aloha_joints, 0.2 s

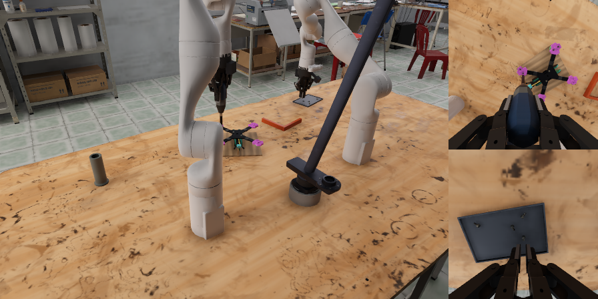R joints -3 56 42 80 -40 59 -125, 577 -564 805, 0 0 -100, -3 100 0, 8. L joints 41 15 3 100 -2 65 -62, 366 83 1012, 0 -1 -100, 42 -91 1, 34. Camera -542 664 1433, 72 -47 -52, -55 -84 0
[0.717, 0.255, 0.061, 1.750, -0.026, 1.130, -1.079, 0.40, -0.046, 0.977, 0.737, 1.399, -0.706, 1.037, -2.182, 0.09]

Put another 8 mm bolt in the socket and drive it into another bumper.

[0.717, 0.254, 0.061, 1.748, -0.026, 1.133, -1.078, 0.28, -0.047, 0.978, 0.736, 1.400, -0.707, 1.035, -2.181, 0.11]
